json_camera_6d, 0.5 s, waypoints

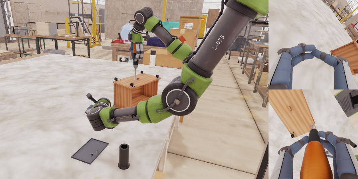R 7 -179 1092, -2 93 36, 51 32 -80, 19, tips 0 -18 145, 12 20 146, -12 17 147. L -208 90 977, -50 10 86, 61 -66 43, 0, tips 0 5 130, 12 -4 130, -12 -5 131. Base. Camera 565, 4 -93 -35
{"right": {"position": [0.007, -0.179, 1.092], "rotation": [0.860, -0.164, 0.482, 0.509, 0.317, -0.800], "gripper": 0.019, "thumb": [0.000, -0.018, 0.145], "index": [0.012, 0.020, 0.146], "middle": [-0.012, 0.017, 0.147]}, "left": {"position": [-0.208, 0.090, 0.977], "rotation": [-0.615, -0.741, -0.268, 0.610, -0.663, 0.435], "gripper": 0.000, "thumb": [0.000, 0.005, 0.130], "index": [0.012, -0.004, 0.130], "middle": [-0.012, -0.005, 0.131]}, "base": [0.000, 0.000, 0.000]}

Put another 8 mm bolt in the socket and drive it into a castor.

{"right": {"position": [0.007, -0.163, 1.096], "rotation": [0.860, -0.164, 0.483, 0.509, 0.318, -0.800], "gripper": 0.005, "thumb": [0.000, 0.001, 0.137], "index": [0.012, 0.002, 0.138], "middle": [-0.012, 0.001, 0.141]}, "left": {"position": [-0.208, 0.090, 0.977], "rotation": [-0.615, -0.742, -0.267, 0.610, -0.662, 0.435], "gripper": 0.000, "thumb": [0.000, 0.004, 0.130], "index": [0.012, -0.004, 0.130], "middle": [-0.012, -0.003, 0.131]}, "base": [0.000, 0.000, 0.000]}
